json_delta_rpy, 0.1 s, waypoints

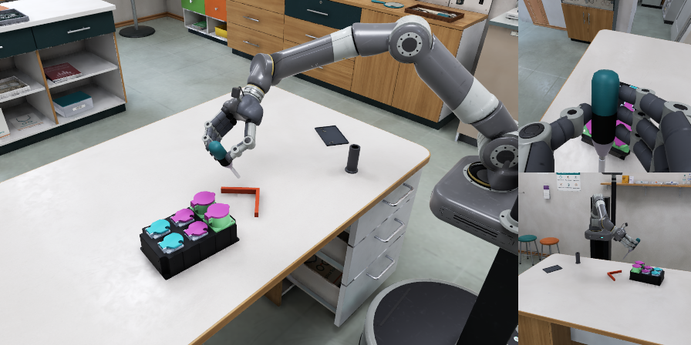R 623 506 277, -15 81 -57, 98 19 1, 29, tips 0 -27 175, 30 25 178, 0 25 178, -30 26 178. Base. Camera -129 1197 915, 55 -61 -57, -74 -67 1

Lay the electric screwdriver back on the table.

{"arm": {"position": {"x": 2.7, "y": -42.3, "z": -20.6}, "rotation": {"roll": -7.4, "pitch": -1.1, "yaw": 6.6}, "grip": 0.10, "thumb": {"thumb_x": 0.0, "thumb_y": 23.7, "thumb_z": -9.8}, "index": {"index_x": 0.0, "index_y": -13.9, "index_z": -3.9}, "middle": {"middle_x": 0.0, "middle_y": -14.3, "middle_z": -4.9}, "ring": {"ring_x": 0.0, "ring_y": -11.5, "ring_z": -3.3}}}
